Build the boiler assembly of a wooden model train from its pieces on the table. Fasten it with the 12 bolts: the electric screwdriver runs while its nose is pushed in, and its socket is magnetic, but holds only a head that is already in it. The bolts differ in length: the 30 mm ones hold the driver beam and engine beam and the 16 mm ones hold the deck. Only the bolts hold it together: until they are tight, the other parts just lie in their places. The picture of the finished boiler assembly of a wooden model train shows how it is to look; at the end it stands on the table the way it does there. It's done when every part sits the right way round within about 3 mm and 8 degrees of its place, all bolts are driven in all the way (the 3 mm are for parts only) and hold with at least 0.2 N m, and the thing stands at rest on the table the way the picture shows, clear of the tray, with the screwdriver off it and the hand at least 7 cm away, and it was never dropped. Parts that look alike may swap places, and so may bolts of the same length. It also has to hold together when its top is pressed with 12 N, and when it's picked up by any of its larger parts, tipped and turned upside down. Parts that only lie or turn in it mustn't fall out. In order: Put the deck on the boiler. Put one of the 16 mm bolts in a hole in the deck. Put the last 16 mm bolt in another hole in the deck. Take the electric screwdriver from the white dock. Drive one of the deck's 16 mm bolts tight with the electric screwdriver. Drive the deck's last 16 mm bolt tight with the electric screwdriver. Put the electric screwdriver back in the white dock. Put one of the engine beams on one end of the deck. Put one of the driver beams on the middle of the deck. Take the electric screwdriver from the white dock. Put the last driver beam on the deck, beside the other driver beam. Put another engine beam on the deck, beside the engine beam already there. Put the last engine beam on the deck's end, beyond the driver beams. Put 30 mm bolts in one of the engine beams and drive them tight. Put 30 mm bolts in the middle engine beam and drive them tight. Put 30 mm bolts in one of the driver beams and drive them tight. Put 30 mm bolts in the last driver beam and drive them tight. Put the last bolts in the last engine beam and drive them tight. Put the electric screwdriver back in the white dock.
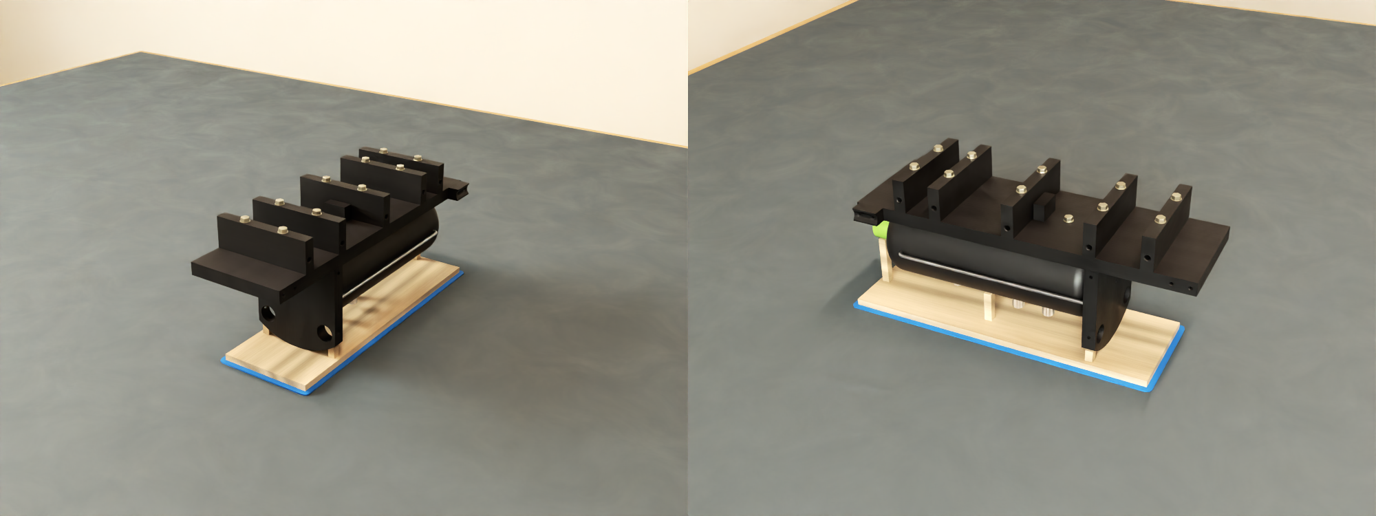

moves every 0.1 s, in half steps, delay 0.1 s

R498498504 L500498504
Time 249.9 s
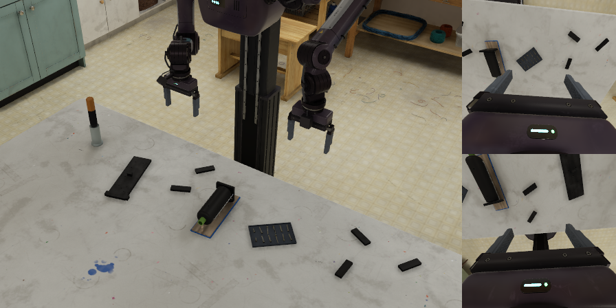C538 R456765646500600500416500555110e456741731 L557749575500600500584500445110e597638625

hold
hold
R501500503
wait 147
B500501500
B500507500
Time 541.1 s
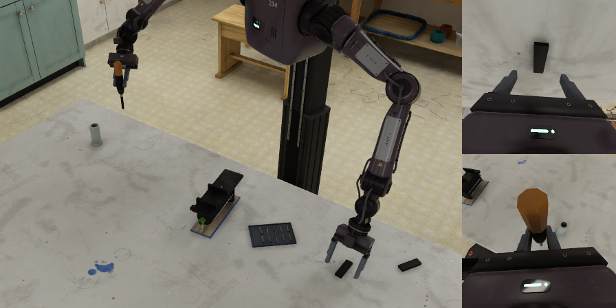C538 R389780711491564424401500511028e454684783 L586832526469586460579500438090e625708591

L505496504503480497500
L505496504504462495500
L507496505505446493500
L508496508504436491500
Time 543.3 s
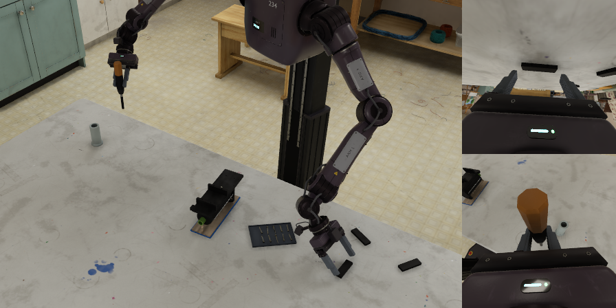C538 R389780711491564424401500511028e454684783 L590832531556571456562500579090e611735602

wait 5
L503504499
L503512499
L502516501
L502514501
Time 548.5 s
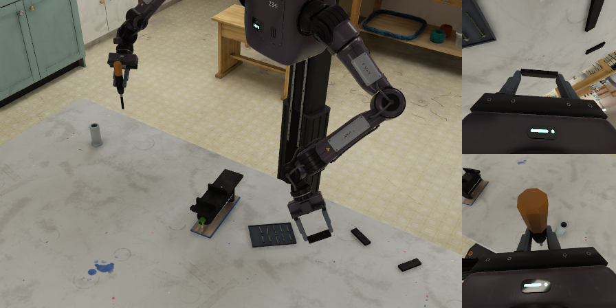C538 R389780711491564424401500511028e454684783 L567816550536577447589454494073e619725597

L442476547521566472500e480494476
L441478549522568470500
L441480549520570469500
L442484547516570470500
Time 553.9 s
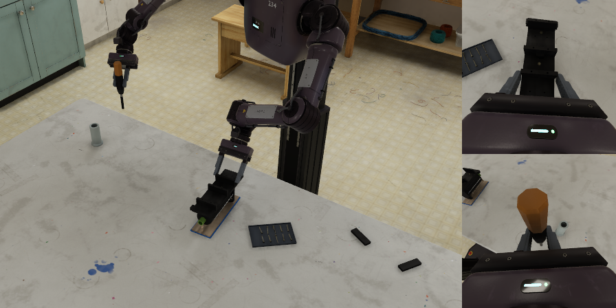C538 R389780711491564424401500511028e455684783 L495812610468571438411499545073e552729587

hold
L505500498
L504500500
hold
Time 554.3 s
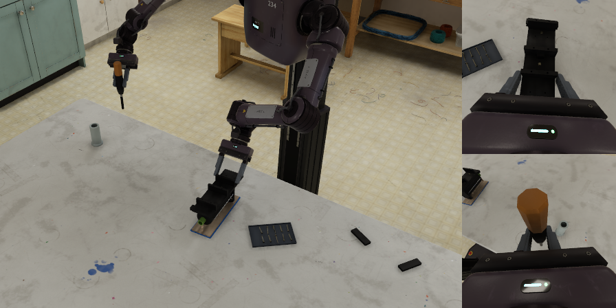C538 R389780711492564424401500511028e455684783 L495813610468571438411499545073e552729587

L502500501500498500500
hold
L502500501500502500500
hold
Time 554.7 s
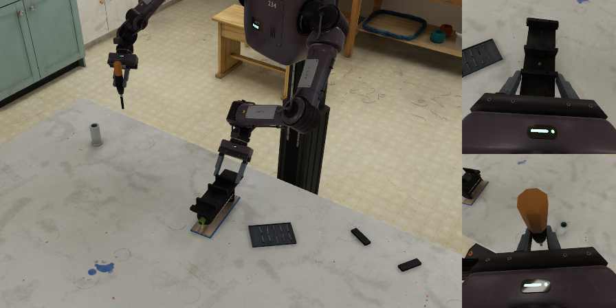C538 R389780711492564424401500511028e455684783 L495813610469571437410500544073e552729587

L503502499
hold
hold
hold
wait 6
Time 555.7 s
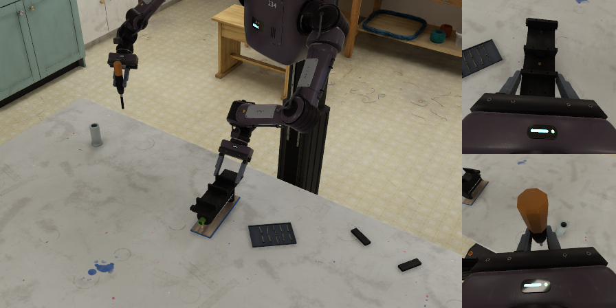C538 R389780711492564424401500511028e455684783 L495813610468571437411500545073e552729587

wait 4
L503502499502500501514
L503502499502500501511
hold
hold
L502496501
hold
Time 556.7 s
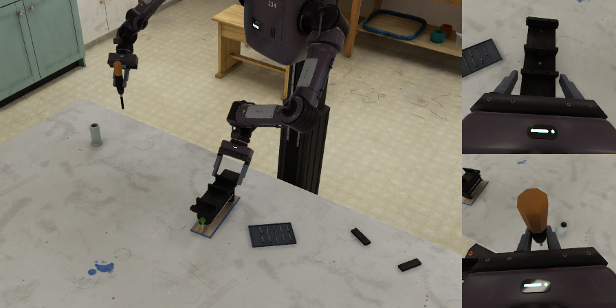C538 R389780711492564424401500511028e455684783 L495813610468571438411499545085e552729587

hold
hold
hold
hold
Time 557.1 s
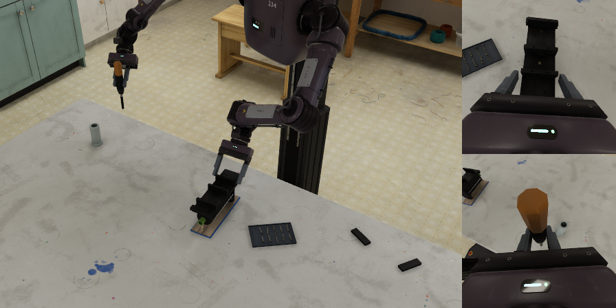C538 R389780711492564424401500511028e455684783 L495813610468571438411499545084e552729587

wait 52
L502496501
L505480504
L511464505501496503500
L529462498507484510500
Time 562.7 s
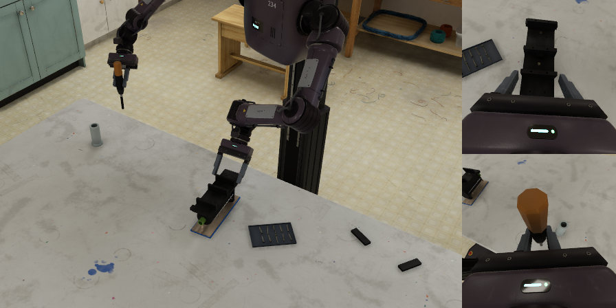C538 R389780711492564424401500511028e455684783 L496810610468572438411499545084e557731588

L548466486513468519500
L561478476518456528500
L568490471520448533500
L569496472520446533500
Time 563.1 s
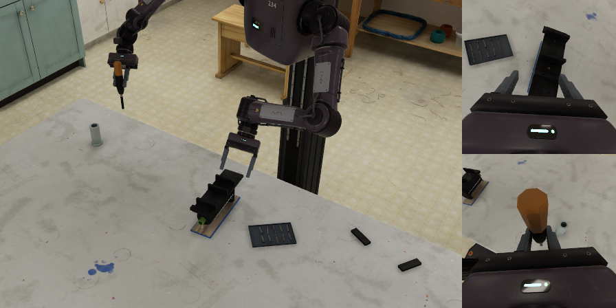C538 R389780711491564424401500511028e455684783 L506804607473574438404480518084e574730584

L572498471520444533500
L572500471519444532500
L571502468518442534500
L575506468517438536500
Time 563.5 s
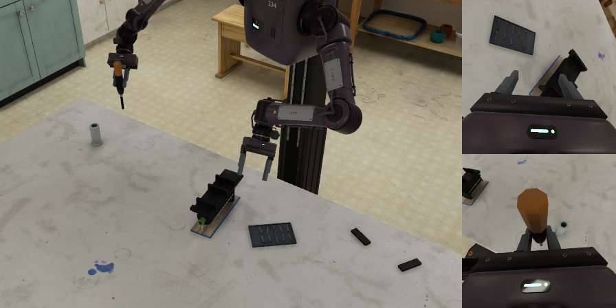C538 R389780711492564424401500511028e455684783 L521804600480577440414457473084e585721577

L581510466517434536504
L583514465517432536500
L584516463514430537500
L586520464512428536500
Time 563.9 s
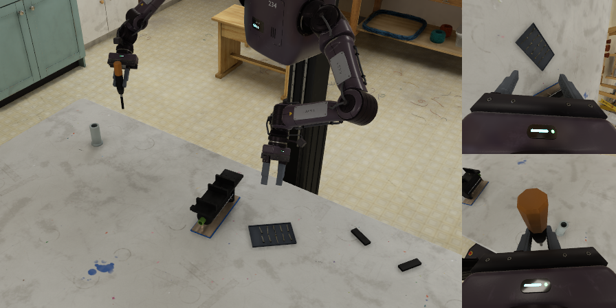C538 R389780711491564424401500511028e455684783 L538806593489581442453444432084e590707571

L587522466512428536503
L587520466511428535500
L587520466507428534500
L589520467505428533500e575478522
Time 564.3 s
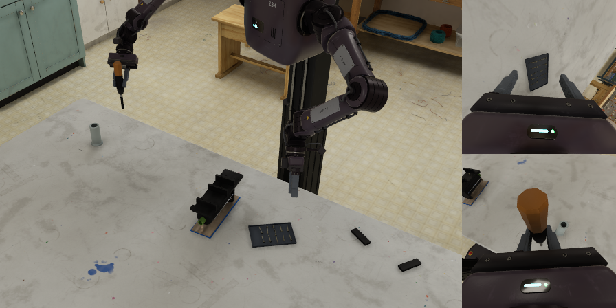C538 R389780711492564424401500511028e454684783 L556811585498583445513446417088e598697570

L589520467504426535500e589484535
L590520465503426534505e579486535
L587522462499428532500
L579524465498430530500
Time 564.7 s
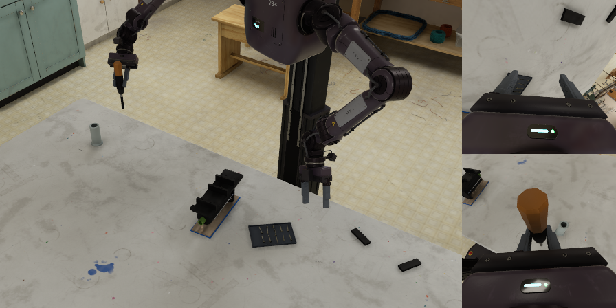C538 R389780711491564424401500511028e455685783 L575815577507585448568458440087e614693576

L575526468497432527500
L575528470495434526500
L572530471495436526500
L572530471493436525500
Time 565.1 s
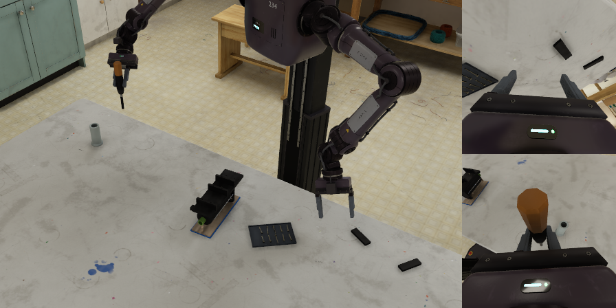C538 R389780711492564424401500511028e455685783 L592821570515586451596475485092e617692578

L572532471492436523500
L569534473492438523503
L561532475491444520500
L545522483494460515500
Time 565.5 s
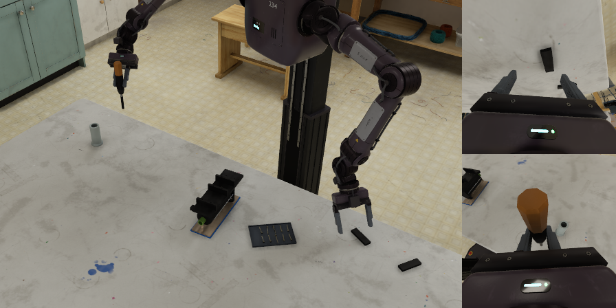C538 R389780711491564424401500511028e455685783 L607829563522587455594493532092e616695578

L526512492497478507500
L514508498498486505494e509508509
L514506498498488504500e519508517
L514502498499492502500
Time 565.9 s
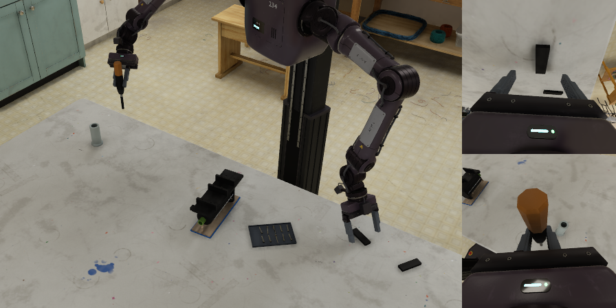C538 R389780711491564424401500511028e454684783 L612832561524587457587500548095e618696580

L505500498499498502504
hold
hold
hold
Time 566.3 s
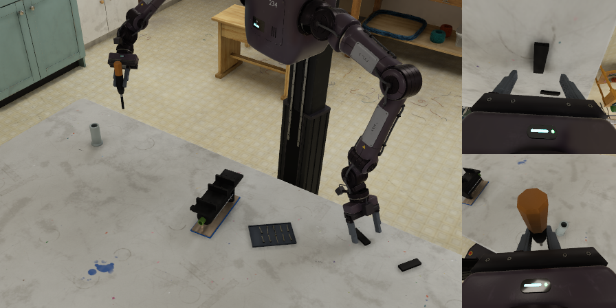C538 R389780711492564424401500511028e454684783 L613832561525587457586500550089e618696580

hold
hold
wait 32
L502488501505510493500
L502472501511522485500
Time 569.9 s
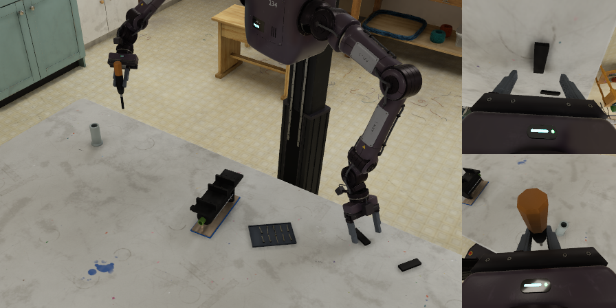C538 R389780711491564424401500511028e454684783 L613831561525587458588498548089e618695580

L502456501519536478500
L501448503525546474500
L501450503528552471500
L499458502529554469500
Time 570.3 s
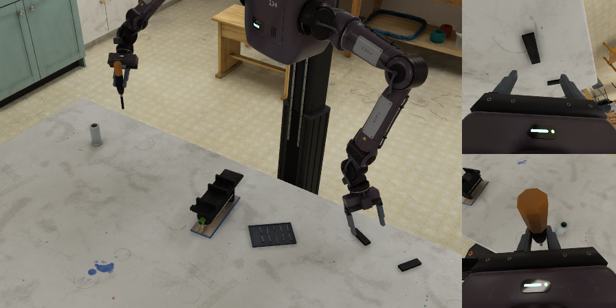C538 R389780711491564424401500511028e454684783 L612820561529588464596474514089e621686580

L501466503533558469500
L501474503537562470500
L501486503537564470500
L500496504539564471500
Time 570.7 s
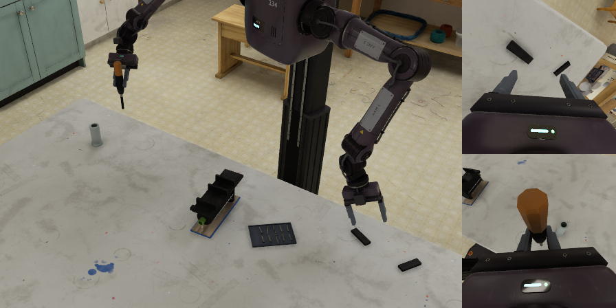C538 R389780711491564424401500511028e454684783 L612815562535590472581456461089e622682581

L500500504541564472500
L503500503542566475500
L501500503545564478500
L500500504544564480500
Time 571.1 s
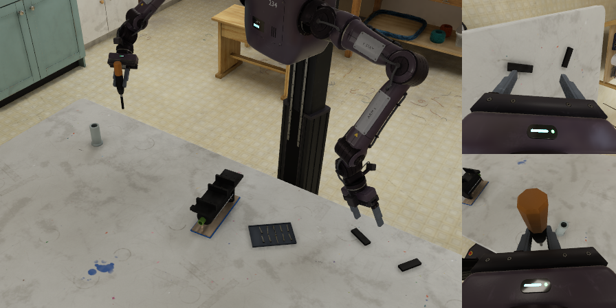C538 R389780711491564424401500511028e454684783 L612815562541590482542465416089e620686580

L500500504545564483500
L500500504547564483500
L501498503548564486500
L501500503547564488500
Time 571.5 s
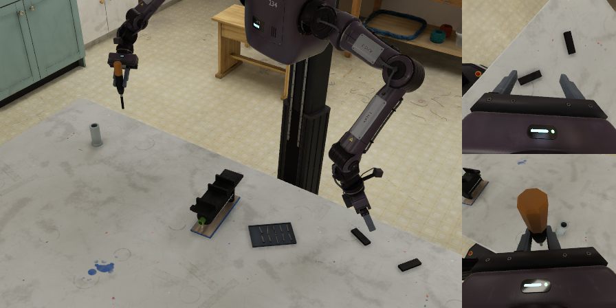C538 R389780711491564424401500511028e454684783 L611815563546589493492496400089e618689579

L500500504548564491500
L500500504550562491500
L501498503551562494500
L500498504552562497500
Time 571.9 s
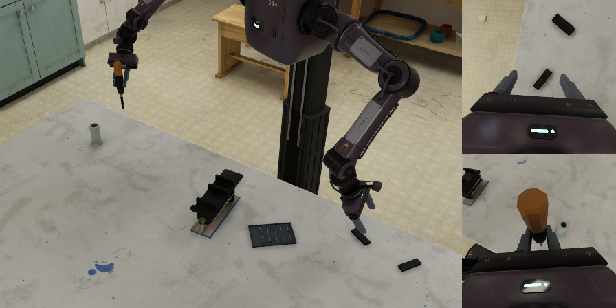C538 R389780711491564424401500511028e454684783 L611815564550586503448533421089e615693577

L500500504552562497500
L500500504553562499500
L501498503554560502500
L500498504555558505500
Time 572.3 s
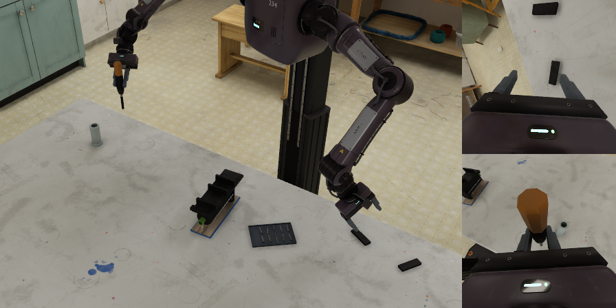C538 R389780711491564424401500511028e454684783 L611814564555583512422556471089e611697576

L500500504556558507500
L500500504556558507500
L498508504557558510500
L500520504558556512500e458530490
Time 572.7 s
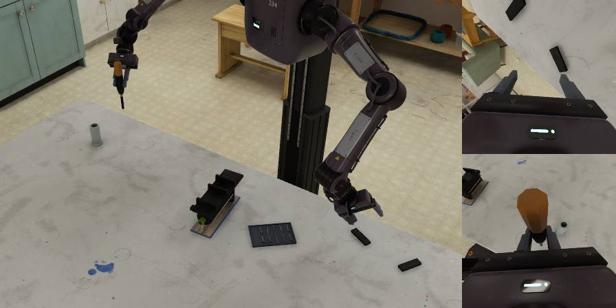C538 R389780711491564424401500511028e454684783 L610815565558578522420550532089e606702575

L501532503553552513500
L499542502551548514500
L500552504549544513500
L499558502546540514500
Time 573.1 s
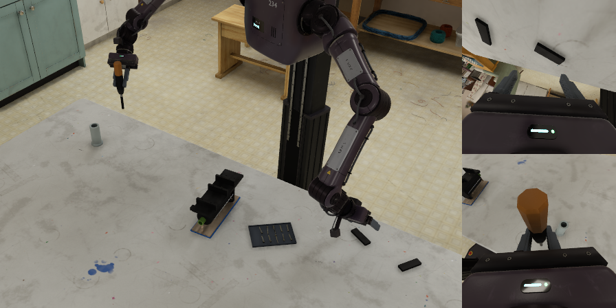C538 R389780711491564424401500511028e454684783 L610824566561573531436521574089e594712575

L499550502536532513500
L499534502524524510500
L502518501513512506500
L502506501505504502500
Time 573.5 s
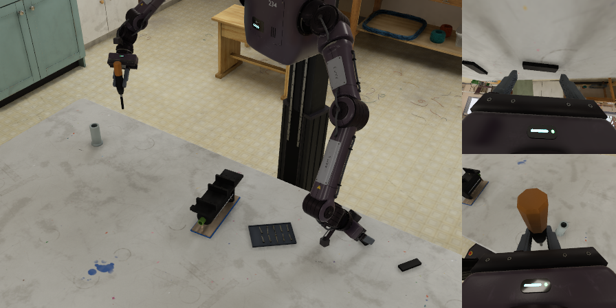C538 R389780711491564424401500511028e454684783 L609832566561571535450500587089e584722578

hold
hold
hold
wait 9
L502502501
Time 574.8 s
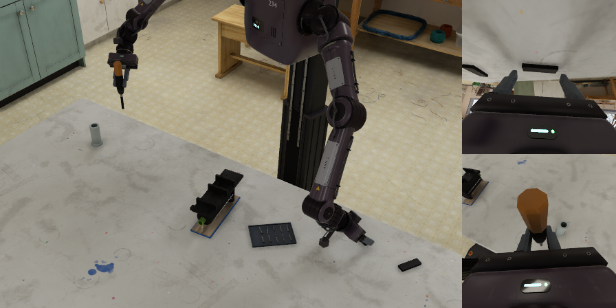C538 R389780711491564424401500511028e454684783 L609832566561571535450500587089e584722578

L504508502
L503514503
L501514503
L502510501
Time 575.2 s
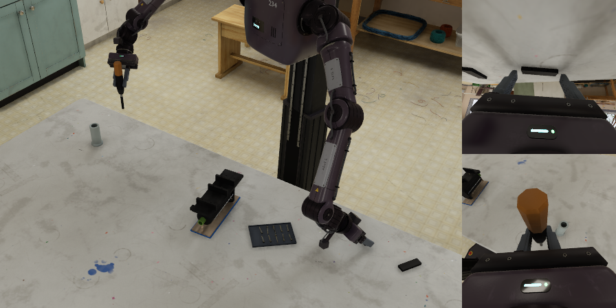C538 R389780711491564424401500511028e454684783 L609835566561571535450500587089e581725580

hold
hold
L501500503498500499460
L502500501498500499460
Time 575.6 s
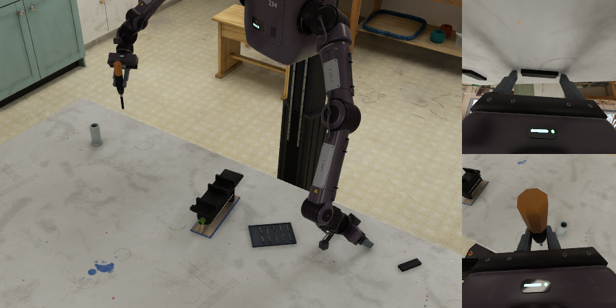C538 R389780711491564424401500511028e454684783 L609836567562571535450500587089e581725580

L502498501500500500460
L502498501499500502460
L502500501499500502490
L504500502500500500490
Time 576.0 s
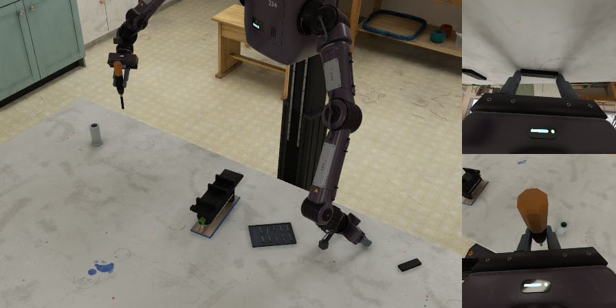C538 R389780711492564424401500511028e454684783 L609836566561571535450500587073e581725580

L502500501500500500490
hold
hold
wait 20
L502490501
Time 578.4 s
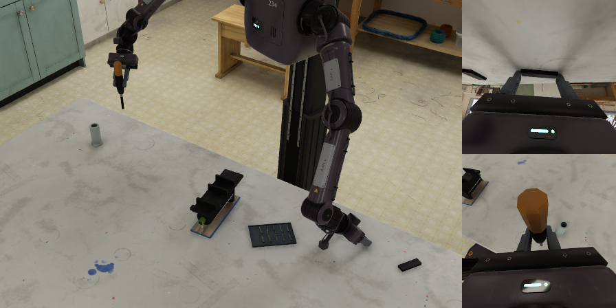C538 R389780711492564424401500511028e454684783 L609836567561571535450501587073e581725580

L499470502
L481458503494498504500
L453456508483496508500
L432458511475496511500
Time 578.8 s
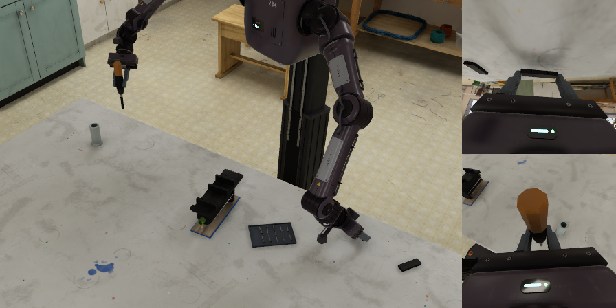C538 R389780711491564424401500511028e454684783 L604828567559575531449505586073e591715575

L419458515471496516500
L409458517470494518500
L406460515470494518500
L406466515470494519500
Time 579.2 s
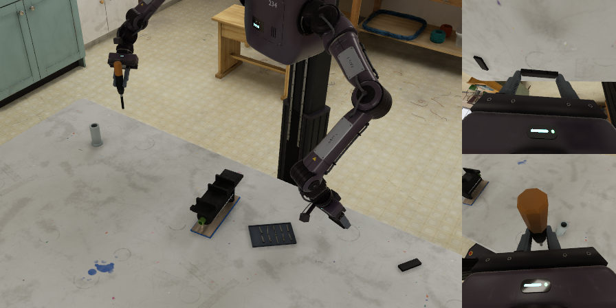C538 R389780711492564424401500511028e454684783 L584819570548587514445518581073e599705573

L406468515469494521500
L404470515469492521500
L400474515471492522500
L399478517470492524500
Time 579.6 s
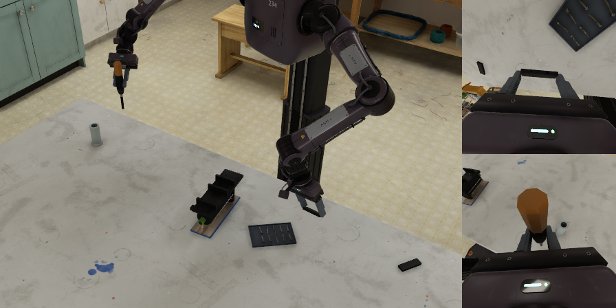C538 R389780711491564424401500511028e454684783 L562812573533594494437526573073e599703572

L400478515472492525500
L400478515471492526500
L400478515473492527500
L400478515473492527500e449522497
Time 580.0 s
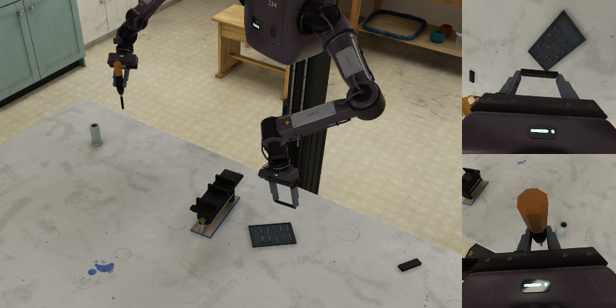C538 R389780711492564424401500511028e454684783 L539807577515596475427528562073e592708572

L399478512474492528500
L398480514474492530500
L399482517476492531500
L399486517475494533500
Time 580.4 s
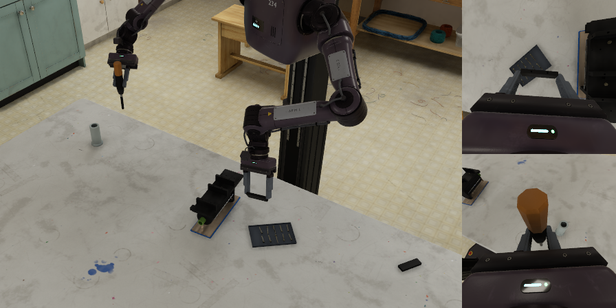C538 R389780711492564424401500511028e454684783 L516803580496590457417521552073e579714573

L398492514477494533500
L400496515478494534500
L401496516478494534500
L415506515483496529500
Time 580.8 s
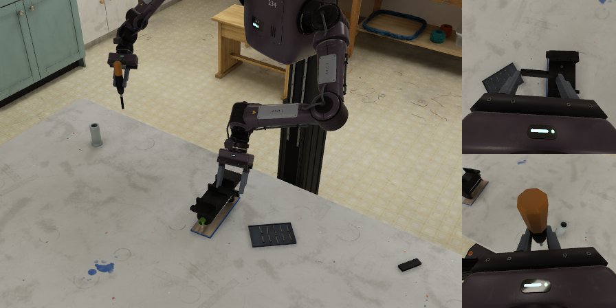C538 R389780711492564424401500511028e454684783 L493802584478578442411508545073e567719576

L438522512488498523500
L463532505491500516500
L487534501
L501528498
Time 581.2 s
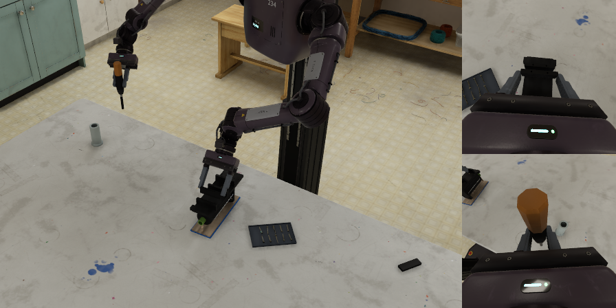C538 R389780711492564424401500511028e454684783 L483808585470571436410501544073e555716577

L504514500
hold
hold
hold
hold
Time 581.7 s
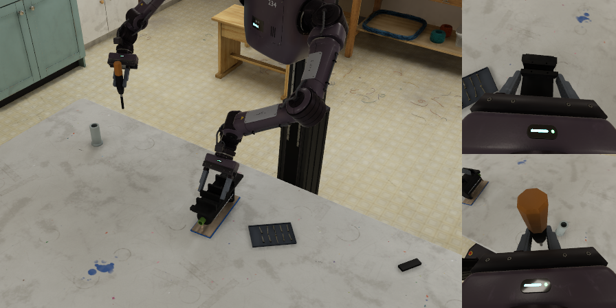C538 R389780711492564424401500511028e454684783 L483810585469571436410501544073e554716578

hold
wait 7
L503502499
L504510500
L504514500
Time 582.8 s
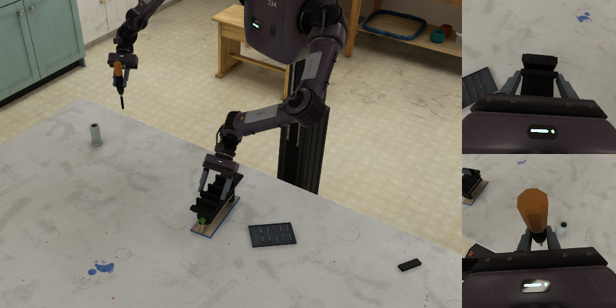C538 R389780711492564424401500511028e454684783 L483811585470571436410501544073e554716578

L503510499
L502504501
L504500502
hold
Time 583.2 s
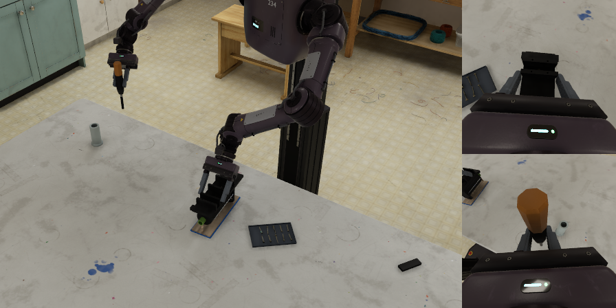C538 R389780711492564424401500511028e454684783 L483812586469571436410501544073e553717578

L504500500499500502500
L503500499
L501500498
hold
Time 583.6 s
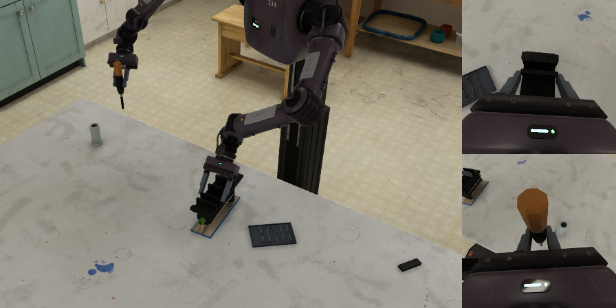C538 R389780711492564424401500511028e454684783 L483813585469570436410500544073e552716578

L503500497
hold
L504500500
L504500500
hold
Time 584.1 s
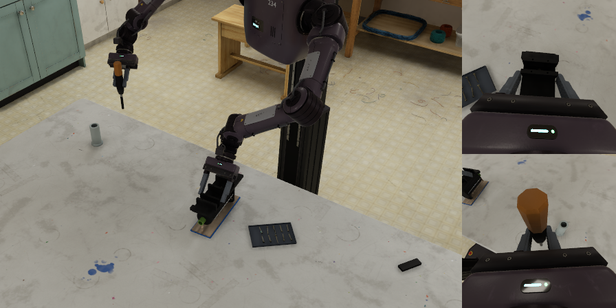C538 R389780711492564424401500511028e454684783 L483813585469570436410500544073e552716578

hold
L503502499
L503502499500502500500
hold
L503502499501500498500
